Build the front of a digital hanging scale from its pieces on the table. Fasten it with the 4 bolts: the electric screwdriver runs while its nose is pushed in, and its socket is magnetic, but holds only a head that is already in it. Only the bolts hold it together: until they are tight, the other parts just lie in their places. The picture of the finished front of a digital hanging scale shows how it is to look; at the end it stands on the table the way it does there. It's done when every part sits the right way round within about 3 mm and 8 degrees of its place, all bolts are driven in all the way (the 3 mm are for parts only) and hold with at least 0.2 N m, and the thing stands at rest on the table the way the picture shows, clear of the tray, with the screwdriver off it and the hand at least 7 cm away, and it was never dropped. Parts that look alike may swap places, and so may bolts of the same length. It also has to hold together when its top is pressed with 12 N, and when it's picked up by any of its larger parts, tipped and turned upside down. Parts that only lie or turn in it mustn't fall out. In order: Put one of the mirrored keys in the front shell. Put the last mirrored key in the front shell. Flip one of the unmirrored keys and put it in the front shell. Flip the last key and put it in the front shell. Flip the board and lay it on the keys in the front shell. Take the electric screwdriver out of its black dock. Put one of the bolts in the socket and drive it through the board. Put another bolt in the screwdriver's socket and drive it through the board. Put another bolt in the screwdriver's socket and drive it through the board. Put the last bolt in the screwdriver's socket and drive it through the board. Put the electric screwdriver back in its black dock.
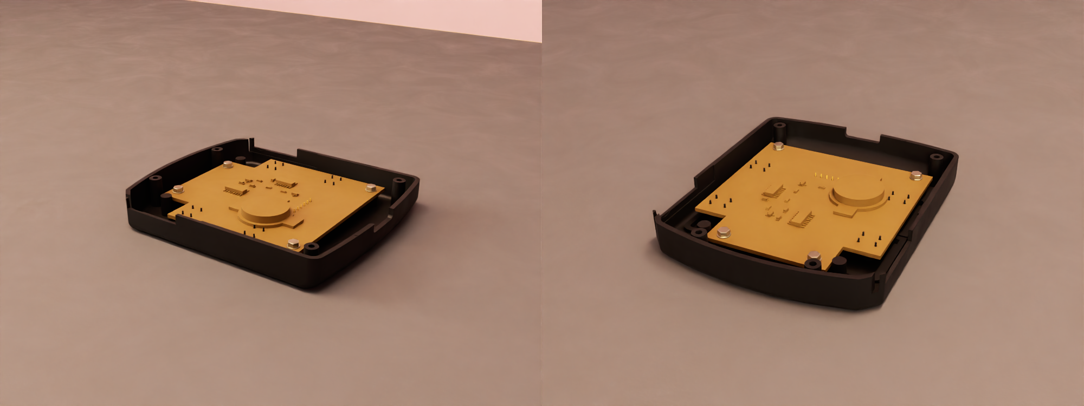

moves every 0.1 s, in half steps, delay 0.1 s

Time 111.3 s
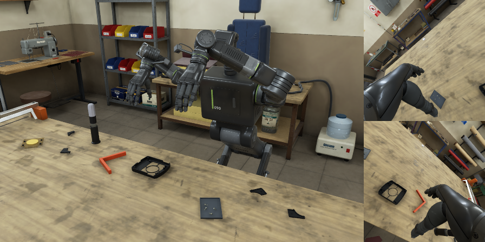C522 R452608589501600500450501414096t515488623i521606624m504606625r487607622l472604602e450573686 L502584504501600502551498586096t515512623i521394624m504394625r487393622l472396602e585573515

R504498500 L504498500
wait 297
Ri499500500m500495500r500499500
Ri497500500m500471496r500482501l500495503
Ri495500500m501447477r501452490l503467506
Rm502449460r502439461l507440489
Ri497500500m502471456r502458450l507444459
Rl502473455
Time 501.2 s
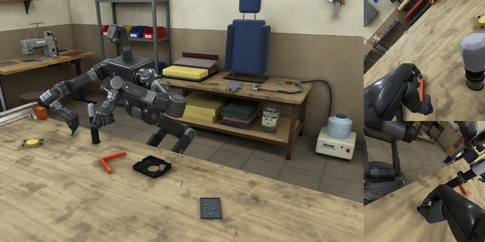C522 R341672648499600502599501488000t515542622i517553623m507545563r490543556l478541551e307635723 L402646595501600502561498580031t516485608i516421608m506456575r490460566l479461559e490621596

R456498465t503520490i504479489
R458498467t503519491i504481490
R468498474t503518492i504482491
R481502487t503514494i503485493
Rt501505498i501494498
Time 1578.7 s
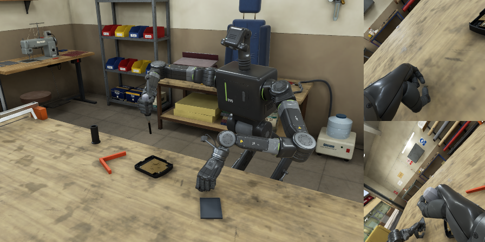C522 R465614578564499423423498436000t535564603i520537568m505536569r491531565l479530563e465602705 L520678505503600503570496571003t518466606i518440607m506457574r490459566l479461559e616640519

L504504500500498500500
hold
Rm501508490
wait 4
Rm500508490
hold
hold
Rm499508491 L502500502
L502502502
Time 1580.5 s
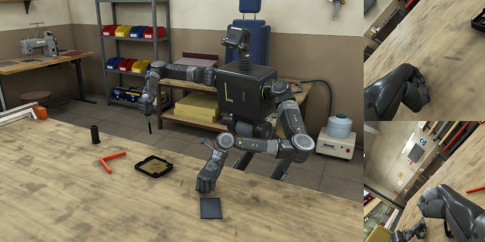C522 R465614578564499423423498436000t535564603i520537568m505536569r491531565l479530563e465602705 L520680505503600503569496573003t518466606i518440607m506457574r490459566l479461559e615642520

Li500500501
Rm500508490
Rl499511484 Li499500501
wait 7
Ri501509489 Li500499501
hold
Li499499501
Rl498511484
hold
hold
hold
hold
hold
Rm501508490l499511484 L502502500
Lt500496501i500504501
Li501505500
Rm500508490 Lt500496500i501505500
Li501505500
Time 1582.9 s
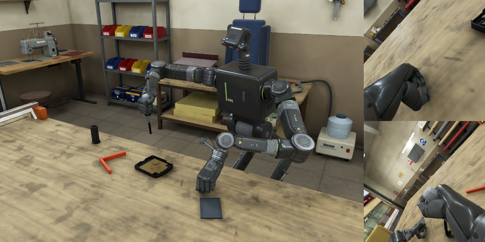C522 R465614578564499423423498436000t535564603i520537569m506536569r491531565l479530563e465602705 L520680505503600503568496573000t518463607i519443608m506457574r490459566l479461559e615642520

Li500505500
Lt500499500
Ri501509488l499511484 Lt500497500
Lt500496500
Lt500500499
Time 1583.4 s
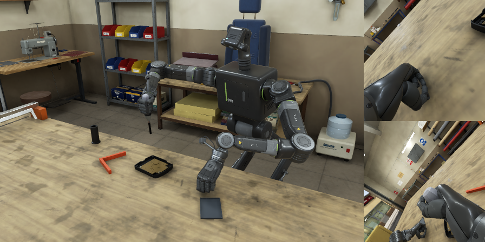C522 R465614578564499423423498436000t535564603i520537569m506536569r491531565l479530563e465602705 L520680505503600503569496573000t518461607i519448608m506457574r490459566l479461559e615642520

Rm499508490 Lt500499498i500502499m500500499r500500498l500499499
Lm500500497r500500497l500499498
Lt500498499l500500498
Lm500500497r500500498l500500498
Lr500500498
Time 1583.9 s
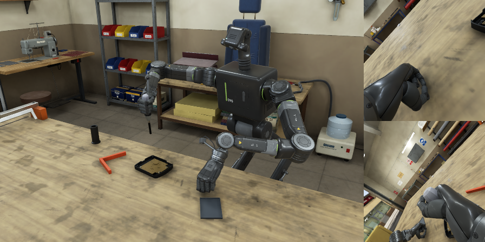C522 R465614578564499423423498436000t535564603i520537569m505536569r491531565l479530563e465602705 L520680505503600503569496573000t518461606i519448607m506457571r490459564l479461558e615642520

hold
Ll500500499
Rm500508490
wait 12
Lt500497499
Rm501508490 L502498502t500496498i500503499m500499498r500499499l500499499
L502492502500502500500r500499498
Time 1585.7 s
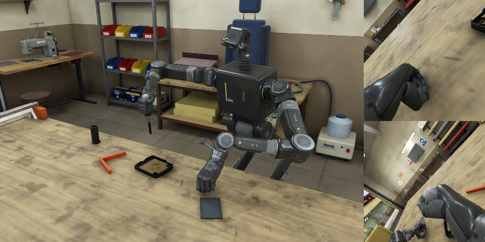C522 R465614578564499423423498436000t535564603i520537569m505536569r491531565l479530563e465602705 L520680505503600503569496573000t518461606i519448607m506457570r490459562l478461556e615642520

L504488502500512500500m500500498l500499498
L504484500500524500500
Rl500511483 L504488498500542502500m500500499r500500499
L504492498500554502500
Rm500508491 L504496498500562502500
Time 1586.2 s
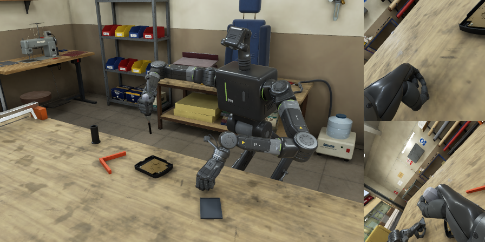C522 R465614578564499423423498436000t535564603i520537568m506536569r491531565l479530563e465602705 L520678506503600503581496558000t517461606i519448608m506456567r490459559l478459554e617640519

L504494500500564502500
R502498500 L504496500500564502500e511480493
Rm499508490l499511484 L504496500500564502500
L504498502500562502500
L506498502500564502500
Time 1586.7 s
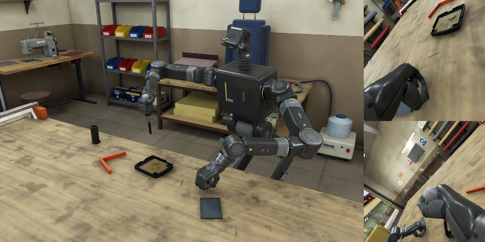C522 R465614578564499423423498436000t535564603i520537568m505536569r491531565l479530563e465602705 L521678506503600501600496509000t517461606i519448608m506456567r490459559l478459554e621636518

L504496502500564502500m500500499
L504496500500566502500
L504496500500564500500
L504496500500564500500i501503498
L502496500500564500500
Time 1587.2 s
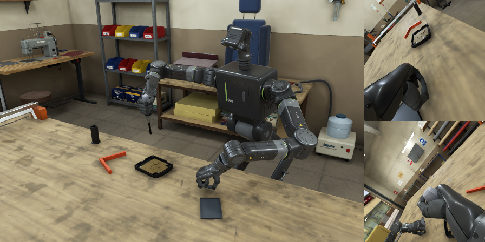C522 R465614578564499423423498436000t535564603i520537568m505536569r491531565l479530563e465602705 L521678506503600499591497458000t517460606i519448608m506456566r490459559l478459554e616636518

Rl499511484 L504498500500564502500t501497499
L504496500500562502500
L504498500500554500500t501498499i500502499
Rm500508491 L502504500500540500500t500499500i500501500
L502510502500522500500t500501500i500499500
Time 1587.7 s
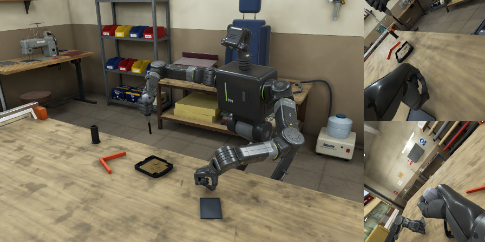C522 R465614578564499423423498436000t535564603i520537568m505536569r491531565l479530563e465602705 L521677506501600499563498422000t518460606i519448608m506456566r490459559l478459554e603634518

L502508502t500502500
L502504500500502500500t500503500i500497500
Lt500506500i499493500m500500503r500500502l500500502
Rl498511484 L502498500t500504500i499493500m500501505r500502503l500500503
L502492502m500500506r500502503
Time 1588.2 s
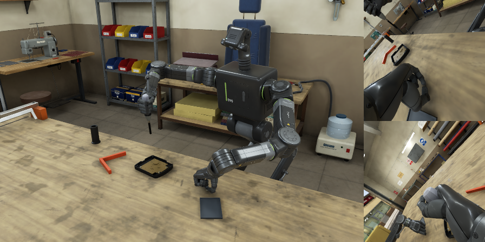C522 R465614578564499423423498436000t535564603i520537568m505536569r491531565l479530563e465602705 L521679506501600499554499416001t518465606i519443608m506456568r490459560l478459555e599634519

L502486502m500500505r500501503
L502482500l500500502
Rl499511484 L502480500r500499503l501502503
Rm501508490
Ri502509489 Ll500501501
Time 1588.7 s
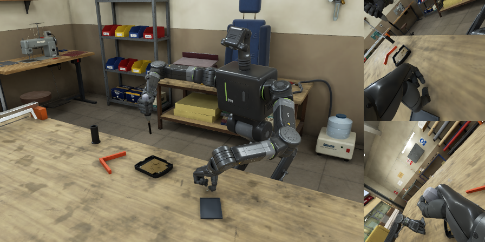C522 R465614578564499423423498436000t535564603i520537568m505536569r491531565l478530563e465602705 L521676506501600499555499416004t518466606i519440608m506456574r490460565l479461559e599633519

L504498500m500500501
hold
hold
Rm500508490
hold
hold
Rm499508490l499511484
Ri501509489
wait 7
Rm500508491
hold
hold
hold
hold
Rl500511483
L502494502
Ri501509488 L500490502500496500500
L500482502500488498500
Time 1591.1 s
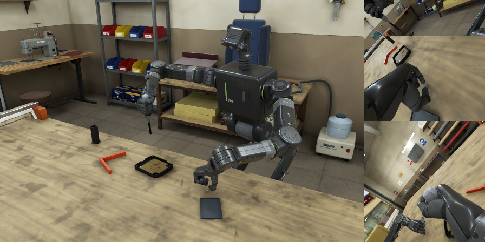C522 R465614578564499423423498436000t535564603i520537569m505536569r491531565l479530563e465602705 L521676506501600499555499416004t518466606i519440608m506456574r490460566l478461559e600633519

L502476500502476498500
Rl499511484 L504472500504464498500e533492490
L504472500506450496500
L504474500508442497500
L502476500508438497500
